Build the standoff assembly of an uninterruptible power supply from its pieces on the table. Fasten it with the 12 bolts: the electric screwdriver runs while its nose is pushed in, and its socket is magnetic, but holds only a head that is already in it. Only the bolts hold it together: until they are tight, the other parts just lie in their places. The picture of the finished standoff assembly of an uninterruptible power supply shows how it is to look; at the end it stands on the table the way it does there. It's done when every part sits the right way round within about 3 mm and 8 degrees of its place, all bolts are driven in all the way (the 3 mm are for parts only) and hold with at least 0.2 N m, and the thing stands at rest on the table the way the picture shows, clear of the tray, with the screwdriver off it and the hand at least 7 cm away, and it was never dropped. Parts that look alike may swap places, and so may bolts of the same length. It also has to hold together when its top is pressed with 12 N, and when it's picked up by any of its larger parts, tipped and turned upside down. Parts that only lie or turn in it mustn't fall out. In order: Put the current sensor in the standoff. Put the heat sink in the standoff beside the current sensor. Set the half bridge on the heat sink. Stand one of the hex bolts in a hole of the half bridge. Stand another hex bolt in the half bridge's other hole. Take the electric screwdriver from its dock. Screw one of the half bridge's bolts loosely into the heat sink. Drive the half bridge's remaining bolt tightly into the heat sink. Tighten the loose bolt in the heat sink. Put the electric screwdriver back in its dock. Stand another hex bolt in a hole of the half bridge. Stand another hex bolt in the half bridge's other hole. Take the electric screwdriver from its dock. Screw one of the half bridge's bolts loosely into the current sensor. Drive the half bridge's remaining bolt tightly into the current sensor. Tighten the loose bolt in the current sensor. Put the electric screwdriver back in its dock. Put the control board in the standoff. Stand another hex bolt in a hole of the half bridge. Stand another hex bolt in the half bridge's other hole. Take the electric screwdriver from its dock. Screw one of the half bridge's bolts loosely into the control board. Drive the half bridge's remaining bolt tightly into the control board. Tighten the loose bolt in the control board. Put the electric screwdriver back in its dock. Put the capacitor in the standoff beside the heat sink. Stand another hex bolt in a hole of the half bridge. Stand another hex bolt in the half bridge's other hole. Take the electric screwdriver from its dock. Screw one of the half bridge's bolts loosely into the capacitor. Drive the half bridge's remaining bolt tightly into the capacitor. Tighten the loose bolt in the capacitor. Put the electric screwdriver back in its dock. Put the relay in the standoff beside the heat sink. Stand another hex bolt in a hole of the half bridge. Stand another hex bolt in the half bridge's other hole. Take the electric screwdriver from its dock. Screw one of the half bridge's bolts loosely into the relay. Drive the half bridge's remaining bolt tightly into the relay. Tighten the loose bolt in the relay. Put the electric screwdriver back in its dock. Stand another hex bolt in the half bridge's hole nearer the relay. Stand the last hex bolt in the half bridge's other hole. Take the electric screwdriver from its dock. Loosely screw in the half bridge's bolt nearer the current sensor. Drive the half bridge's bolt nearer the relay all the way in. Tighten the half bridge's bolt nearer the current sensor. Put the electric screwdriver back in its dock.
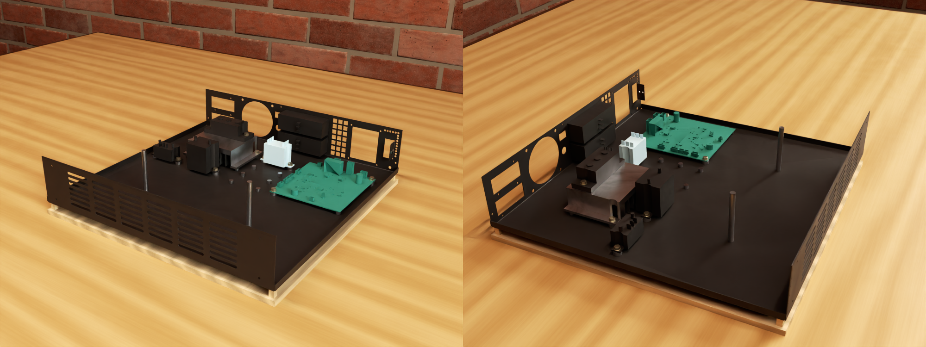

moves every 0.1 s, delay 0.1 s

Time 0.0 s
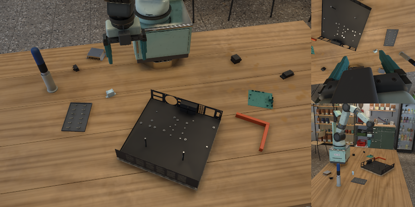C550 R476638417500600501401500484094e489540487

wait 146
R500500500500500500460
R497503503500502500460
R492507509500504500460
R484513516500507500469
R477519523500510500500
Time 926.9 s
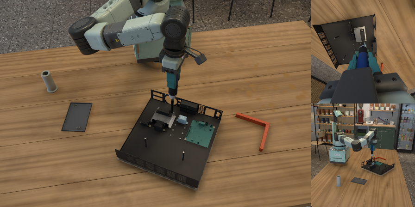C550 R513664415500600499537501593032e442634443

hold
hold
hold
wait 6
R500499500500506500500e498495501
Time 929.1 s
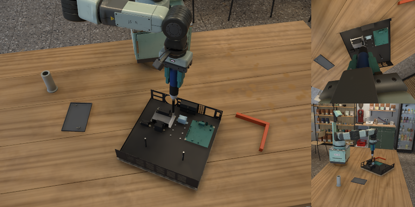C550 R514663414499600499585500447032e439606447

R500499500500544500500e502489502
R499499500500545500500
R500499500500544500500e503489502
R500499500500544500500
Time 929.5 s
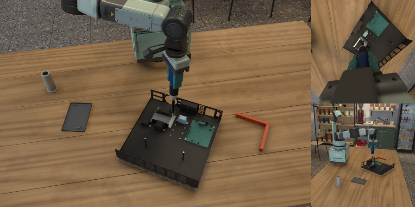C550 R514664414499600499541500409032e440601448

R500499500500544500500e503488502
R500499500501544500500
R500498500500544500500e504488503
R500498500500544500500
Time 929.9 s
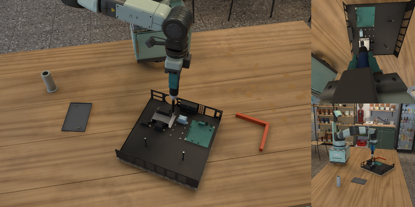C550 R514664414499600500467500406032e441595449

R500499501500545500500e504486504
R500499500500544500500
R500499500500544500500e505487504
R500499499500544500500
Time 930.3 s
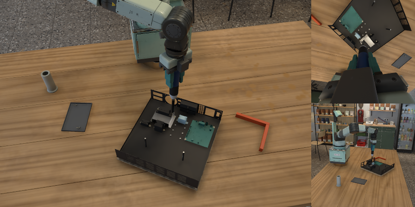C550 R514663415499600501414499448032e443589451

R500499500500543500500e506486504
R500498500500544500500
R500499501500545500500e507485505
R500499500500539500500
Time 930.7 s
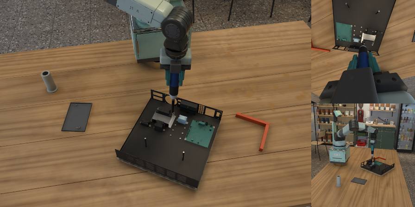C550 R514663415500600501401499513032e446583453

R500499500500521500500
R500498499500507500500
R500499500
hold
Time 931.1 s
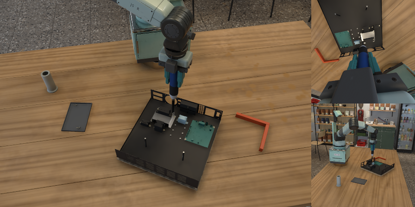C550 R514663414500600501408499540032e447579454

hold
hold
hold
hold
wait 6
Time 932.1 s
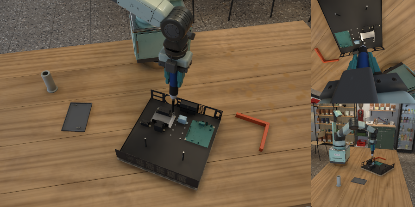C550 R514663415500600501408499540032e447579454

hold
hold
hold
hold
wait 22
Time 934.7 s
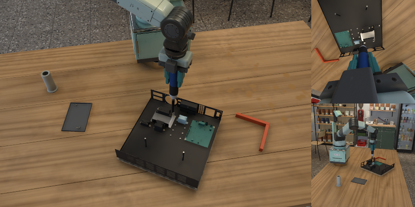C550 R514663415500600501408499540032e447579454

hold
hold
hold
hold
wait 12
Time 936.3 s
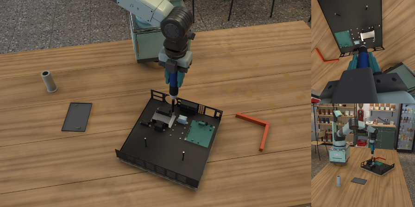C550 R514663415500600501408499540032e447579454

hold
hold
hold
hold
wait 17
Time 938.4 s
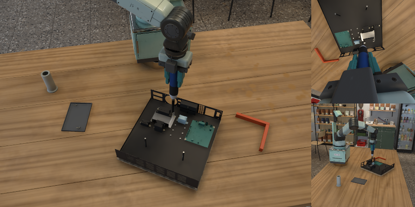C550 R514663415500600501408499540032e447579454

hold
hold
hold
hold
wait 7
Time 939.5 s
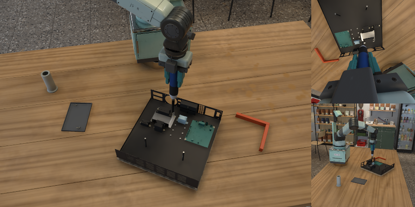C550 R514663415500600501408499540032e447579454

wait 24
Re505492503
Re516475508
R500499500e526465512
Re529465513
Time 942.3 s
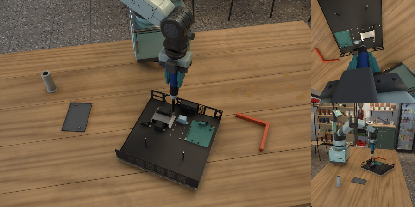C550 R514664415500600502408499540032e450575456

Re532468513
Re531472512
Re532476511
Re531479510
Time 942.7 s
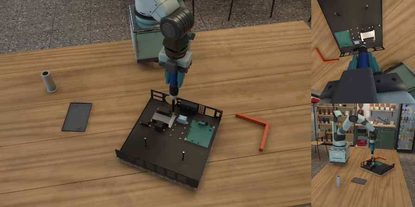C550 R514664415500600502408499540032e464561461

Re530482510
Re529485509
Re528488508
Re527490507
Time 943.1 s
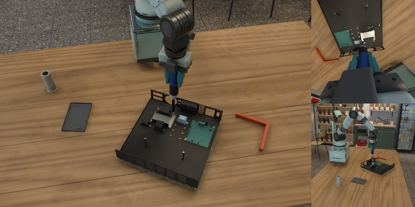C550 R514664415500600502408499540032e476553465

Re525492507
Re525493507
Re524494506
Re518496505
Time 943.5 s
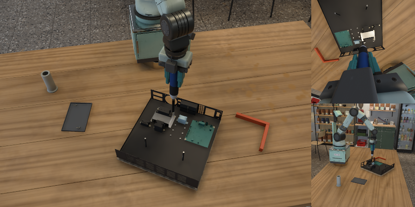C550 R514664415500600502408500540032e488549468

hold
hold
hold
hold
hold
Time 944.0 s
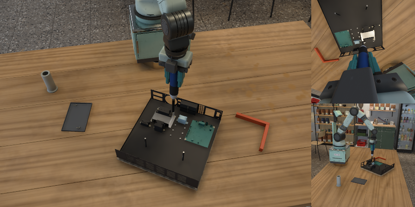C550 R514664415500600502408499540032e492548469

hold
hold
hold
hold
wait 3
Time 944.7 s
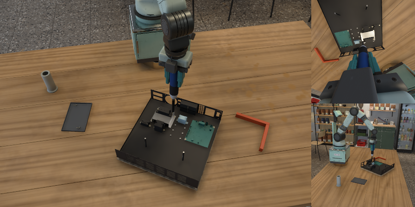C550 R514664415500600502408499540032e492548469

hold
hold
hold
hold
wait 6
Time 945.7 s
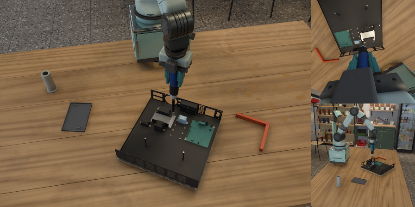C550 R514664415500600502408499540032e492548469

hold
hold
hold
hold
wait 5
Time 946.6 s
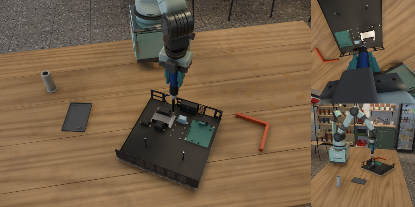C550 R514664415500600502408499540032e492548469

hold
hold
hold
hold
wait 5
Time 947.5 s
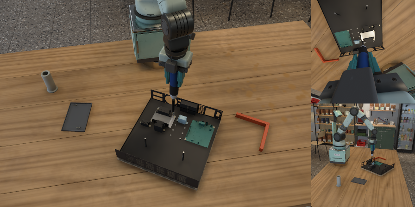C550 R514664415500600502408499540032e492548469

hold
R502496499
R508491497
R516489494
R526493490
R531502488
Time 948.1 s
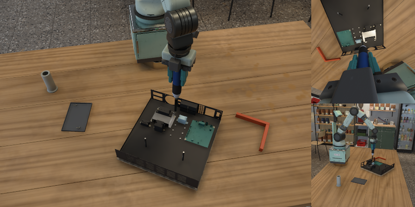C550 R517661413500600502408499540032e494548469

R527513489
R518519493
R509517497
R503512499
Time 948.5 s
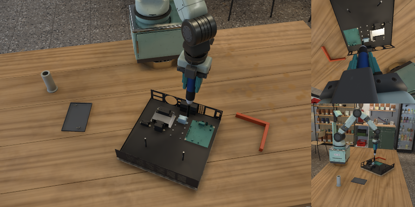C550 R528665409500600502408499540032e499553462

hold
R500500500
hold
hold
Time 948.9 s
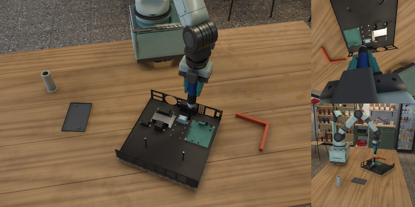C550 R529669409500600502408499540032e500555460

hold
hold
hold
hold
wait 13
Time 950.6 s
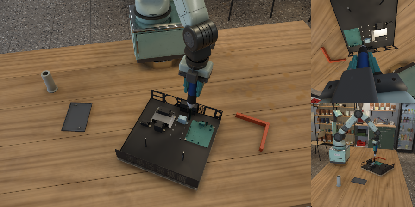C550 R529669409500600502408499540032e500555460

hold
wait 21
R500500500
R499502501
R499503502
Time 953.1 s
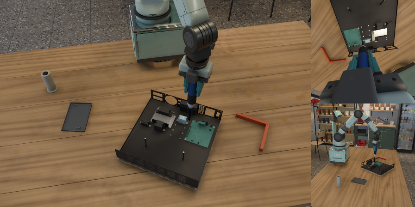C550 R529669409500600502408499540032e500555460

R499504502
R499504501
R499503501
R499502502
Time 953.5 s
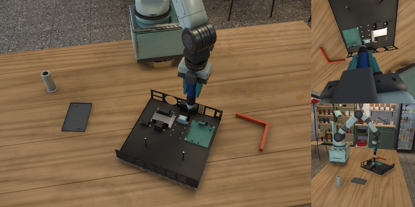C550 R529671410500600502408499540032e500555460

R498502502
R498502501
hold
R499500500
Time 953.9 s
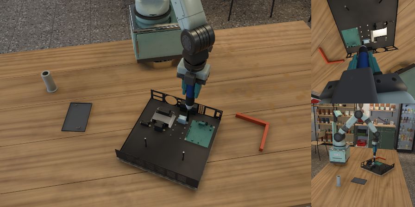C550 R528673410500600502408499540032e500556459

R500501500
R500501500
R500501500
R500501500
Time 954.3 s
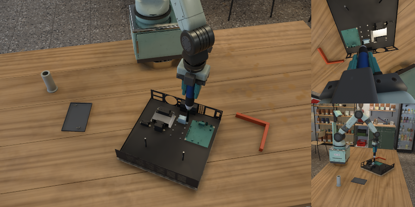C550 R528673410500600502408499540032e500556459

R500501500
R500502500
hold
R500501500
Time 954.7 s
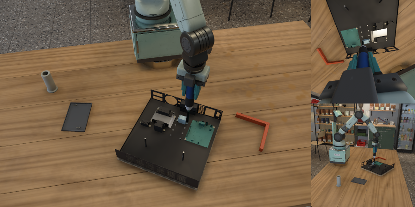C550 R528674410500600502408499540032e500556458

R500501500
R500502500
hold
R500499500
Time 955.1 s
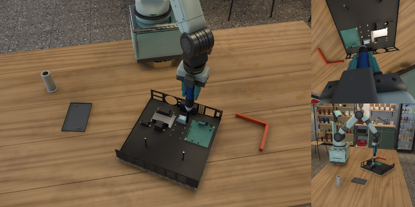C550 R528675410500600502408499540032e500557458

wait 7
R500500500
R500501500
R499502501
hold
R499501502
R500501502
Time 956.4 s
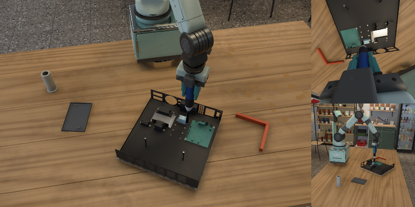C550 R528675410500600502408500540032e500557458

R502501502
R503502501
R502502499
R501501498
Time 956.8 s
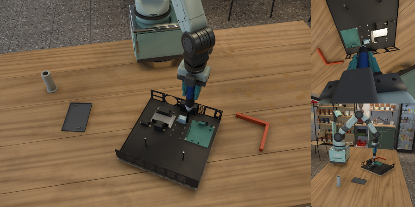C550 R528675411499600501408499540032e501556458

R500501498
R499502498
R498502498
R498501499
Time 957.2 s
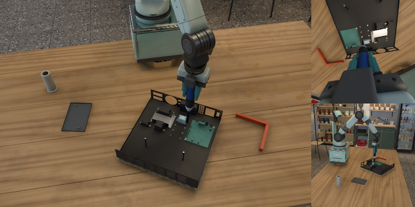C550 R528675410499600503408499540032e501557457

R497501500
R497501501
R498501502
R500501503
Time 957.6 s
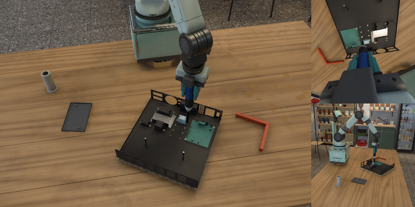C550 R528675410501600502408500540032e500557458

R501501502
R502501502
R501501500
R500501499
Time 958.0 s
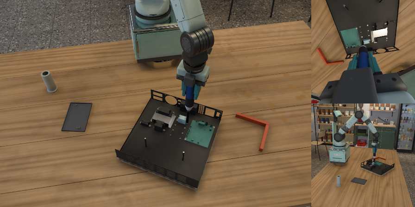C550 R528675411500600501408499540032e501556458

hold
hold
R500500500
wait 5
R500501500
hold
R500501498
hold
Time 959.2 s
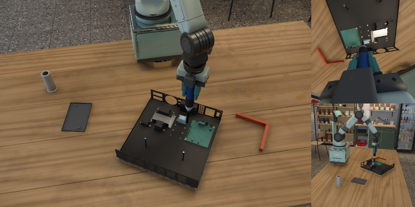C550 R528675410500600502408499540032e501557458

R499502498
R498502499
R497501501
R498501502
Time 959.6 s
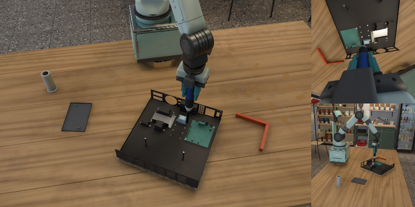C550 R528675410500600503408499540032e500557457

R499501503499500501500
R500501503
R502501502
R503501501
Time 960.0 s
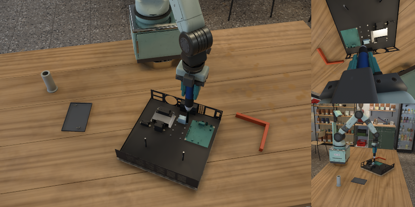C550 R528675411501600501408500540032e500556458

R503501500
R502502499
R501502497
R500501497
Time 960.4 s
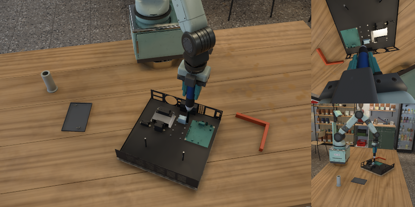C550 R528675410499600501408499540032e502556458

R499501497
R498501498
R497501499
R497501500
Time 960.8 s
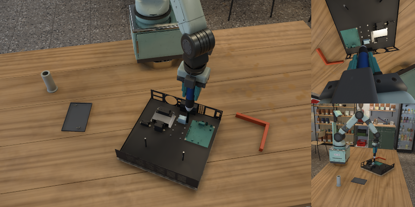C550 R528675410500600503408498540032e501557457

R499501501
R501501501
R501500501
hold
